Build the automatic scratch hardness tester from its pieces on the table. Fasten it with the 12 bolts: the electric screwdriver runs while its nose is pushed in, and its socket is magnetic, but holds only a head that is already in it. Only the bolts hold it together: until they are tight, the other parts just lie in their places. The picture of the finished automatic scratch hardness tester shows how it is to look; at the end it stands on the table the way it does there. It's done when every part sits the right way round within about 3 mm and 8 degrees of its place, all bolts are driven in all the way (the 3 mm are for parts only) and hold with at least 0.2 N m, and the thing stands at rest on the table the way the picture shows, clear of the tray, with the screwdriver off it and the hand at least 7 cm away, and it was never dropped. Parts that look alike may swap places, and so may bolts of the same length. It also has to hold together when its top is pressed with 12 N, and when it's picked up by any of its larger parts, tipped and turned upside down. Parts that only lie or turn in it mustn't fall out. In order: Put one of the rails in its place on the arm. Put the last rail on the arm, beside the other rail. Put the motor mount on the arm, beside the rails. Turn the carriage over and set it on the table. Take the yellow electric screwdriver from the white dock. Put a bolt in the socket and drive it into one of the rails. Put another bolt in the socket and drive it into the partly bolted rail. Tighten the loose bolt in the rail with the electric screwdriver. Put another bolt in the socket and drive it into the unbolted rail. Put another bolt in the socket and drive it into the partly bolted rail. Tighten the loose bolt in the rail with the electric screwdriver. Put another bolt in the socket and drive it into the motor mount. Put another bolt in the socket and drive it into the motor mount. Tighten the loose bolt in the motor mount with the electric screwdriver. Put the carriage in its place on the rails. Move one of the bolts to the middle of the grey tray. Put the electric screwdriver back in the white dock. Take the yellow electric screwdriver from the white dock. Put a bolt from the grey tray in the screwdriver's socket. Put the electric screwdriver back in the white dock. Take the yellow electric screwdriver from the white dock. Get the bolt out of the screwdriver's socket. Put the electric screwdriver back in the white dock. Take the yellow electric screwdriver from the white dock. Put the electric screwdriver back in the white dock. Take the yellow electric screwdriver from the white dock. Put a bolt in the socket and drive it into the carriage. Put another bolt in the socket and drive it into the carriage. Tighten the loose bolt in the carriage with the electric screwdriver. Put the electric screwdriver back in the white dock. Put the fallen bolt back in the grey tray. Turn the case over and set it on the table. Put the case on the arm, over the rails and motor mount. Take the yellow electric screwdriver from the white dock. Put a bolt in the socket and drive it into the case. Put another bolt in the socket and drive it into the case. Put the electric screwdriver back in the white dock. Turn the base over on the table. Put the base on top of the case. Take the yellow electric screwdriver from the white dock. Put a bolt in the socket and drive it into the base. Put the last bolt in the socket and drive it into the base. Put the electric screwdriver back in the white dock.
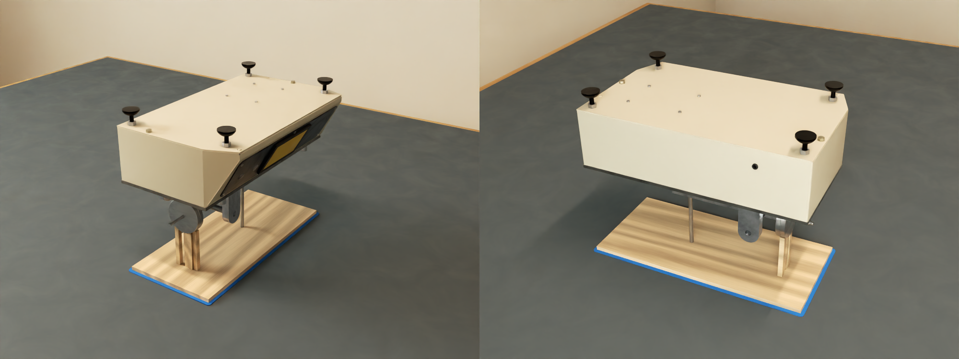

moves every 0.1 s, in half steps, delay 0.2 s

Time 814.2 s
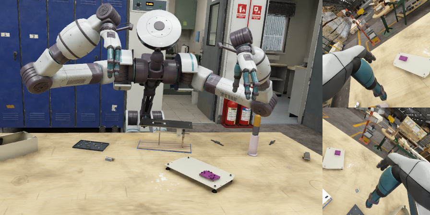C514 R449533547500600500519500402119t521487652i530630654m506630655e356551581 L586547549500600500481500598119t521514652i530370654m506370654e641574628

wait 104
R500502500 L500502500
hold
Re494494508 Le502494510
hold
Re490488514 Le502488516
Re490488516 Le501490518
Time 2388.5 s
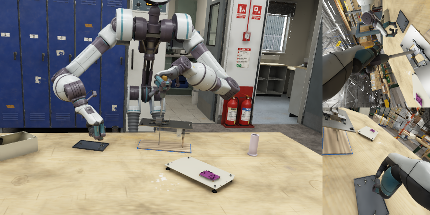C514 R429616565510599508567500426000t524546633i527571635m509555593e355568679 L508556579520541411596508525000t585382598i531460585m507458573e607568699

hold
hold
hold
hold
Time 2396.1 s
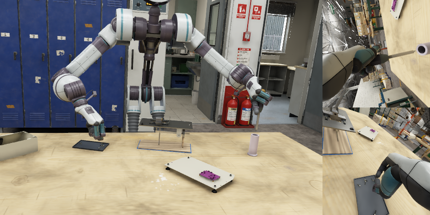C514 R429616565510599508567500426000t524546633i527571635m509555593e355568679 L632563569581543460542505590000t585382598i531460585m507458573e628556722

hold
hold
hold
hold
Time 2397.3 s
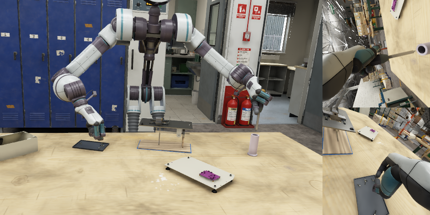C514 R429616565510599508567500426000t524546633i527571635m509555593e355568679 L632563569581543460542505590000t585382598i531460585m507458573e628556722

hold
hold
hold
hold
hold
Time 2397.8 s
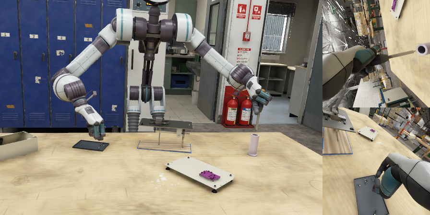C514 R429616565510599508567500426000t524546633i527571635m509555593e355568679 L632563569581543460542505590000t585382598i531460585m507458573e628556722

hold
hold
hold
hold
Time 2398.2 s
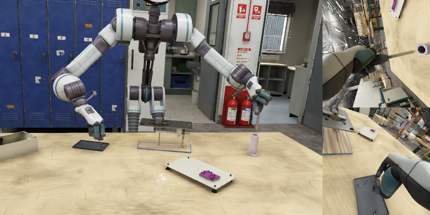C514 R429616565510599508567500426000t524546633i527571635m509555593e355568679 L632563569581543460542505590000t585382598i531460585m507458573e628556722

hold
hold
hold
hold
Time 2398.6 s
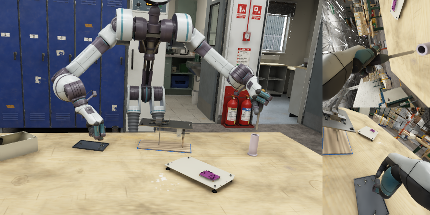C514 R429616565510599508567500426000t524546633i527571635m509555593e355568679 L632563569581543460542505590000t585382598i531460585m507458573e628556722

hold
hold
hold
hold
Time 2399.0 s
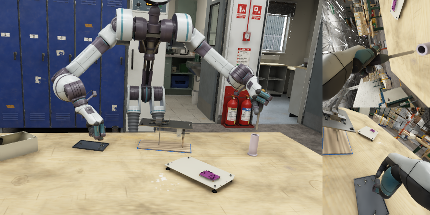C514 R429616565510599508567500426000t524546633i527571635m509555593e355568679 L632563569581543460542505590000t585382598i531460585m507458573e628556722

hold
hold
hold
hold
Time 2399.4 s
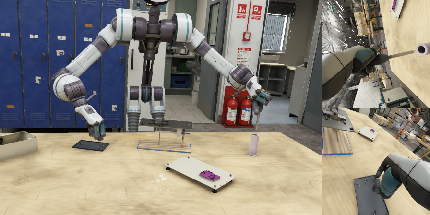C514 R429616565510599508567500426000t524546633i527571635m509555593e355568679 L632563569581543460542505590000t585382598i531460585m507458573e628556722

hold
hold
hold
hold
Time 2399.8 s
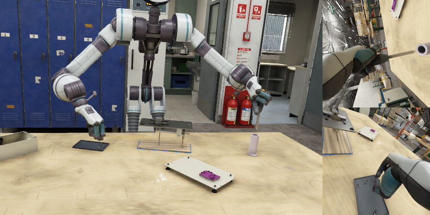C514 R429616565510599508567500426000t524546633i527571635m509555593e355568679 L632563569581543460542505590000t585382598i531460585m507458573e628556722

hold
hold
hold
hold
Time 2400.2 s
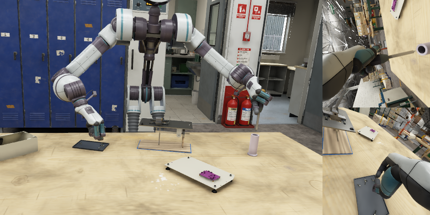C514 R429616565510599508567500426000t524546633i527571635m509555593e355568679 L632563569581543460542505590000t585382598i531460585m507458573e628556722

hold
hold
hold
hold
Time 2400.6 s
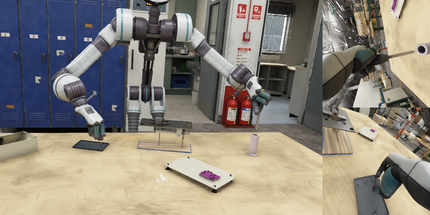C514 R429616565510599508567500426000t524546633i527571635m509555593e355568679 L632563569581543460542505590000t585382598i531460585m507458573e628556722

hold
hold
hold
hold
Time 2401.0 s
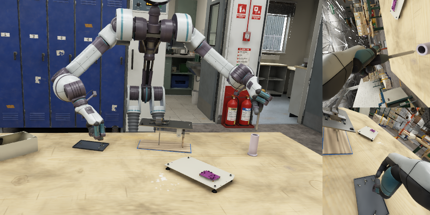C514 R429616565510599508567500426000t524546633i527571635m509555593e355568679 L632563569581543460542505590000t585382598i531460585m507458573e628556722

hold
hold
hold
hold
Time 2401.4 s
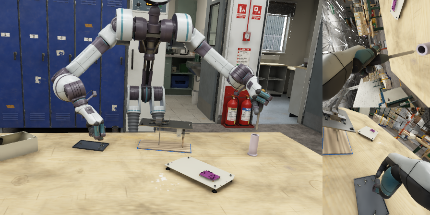C514 R429616565510599508567500426000t524546633i527571635m509555593e355568679 L632563569581543460542505590000t585382598i531460585m507458573e628556722

hold
hold
hold
hold
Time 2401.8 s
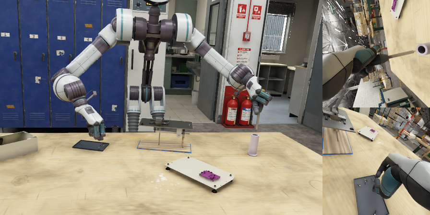C514 R429616565510599508567500426000t524546633i527571635m509555593e355568679 L632563569581543460542505590000t585382598i531460585m507458573e628556722

hold
hold
hold
hold
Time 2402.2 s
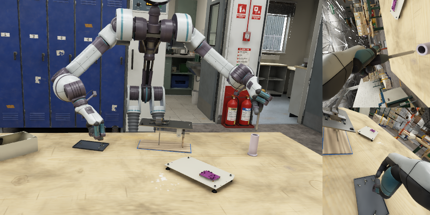C514 R429616565510599508567500426000t524546633i527571635m509555593e355568679 L632563569581543460542505590000t585382598i531460585m507458573e628556722

hold
hold
hold
hold
